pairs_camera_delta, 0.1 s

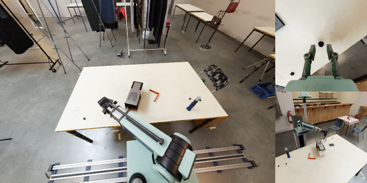R -268 229 909, 1 62 78, 75 52 -42, 36. Base. Camera 1658, 0 -63 -78

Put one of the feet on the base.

position x=+0 y=+8 z=+9 grip=-1
